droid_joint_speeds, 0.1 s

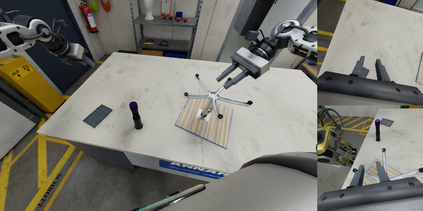R joints 38 87 -38 93 -48 86 -86, 370 -368 302, 1 71 -71, 100 -1 0, 34. L joints 93 26 -96 60 -87 53 3, 680 135 300, 50 -29 -82, -51 -86 0, 32. Torso joints 471. Base. Head -18 50. Camera 113 -24 580, 61 -20 -77, -31 -95 0

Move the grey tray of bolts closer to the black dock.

[0.00, 0.00, 0.00, 0.00, 0.00, 0.00, 0.00, 0.69, -0.14, 0.11, -0.01, 0.09, 0.02, -0.05, -0.13, 0.34, 0.000, 0.000, 0.000, 0.00, 0.00, 0.00]
